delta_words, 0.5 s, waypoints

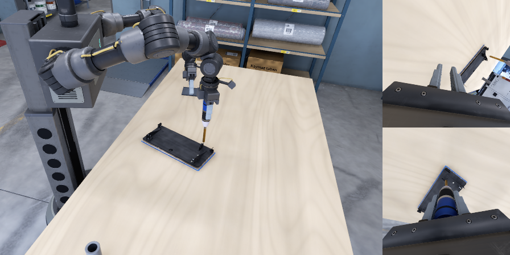R 98 601 927, 0 100 0, 25 0 -97, 35. L 44 719 1314, 7 78 -63, 8 -63 -77, 21. Base. Camera 1575, 3 59 81, 100 -6 0

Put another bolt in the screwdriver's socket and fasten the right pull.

R right 1 down 7 near 2 tipaway 0 close 10 L right 34 down 6 away 70 tipaway 16 ccw 40 tipleft 24 open 3 B500500500
